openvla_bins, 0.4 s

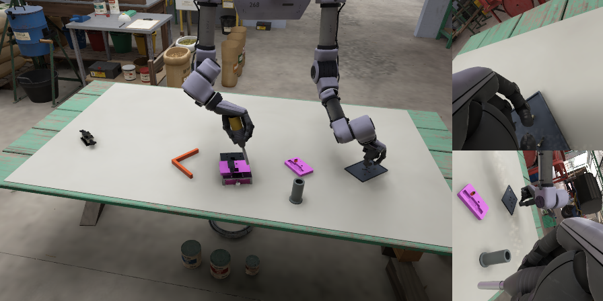R 47 -39 1079, 24 96 11, 94 -26 21, 19, tips 15 29 125, 22 64 126, 5 62 125, -12 55 122, -30 57 109. L 571 58 1286, -1 82 57, -86 28 -43, 1, tips 16 -35 108, 22 -58 110, 5 -43 74, -11 -40 66, -27 -38 59. Base. Camera 827, 1 -82 -58

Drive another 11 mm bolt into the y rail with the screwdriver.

128 128 128 128 128 128 11 128 128 128 128 128 128 128 128 128 128 128 128 128 128 128 137 124 138 129 49 72 4 128 128 128 128 128 128 128 128 128 128 128 128 128 128 128 128 128 128
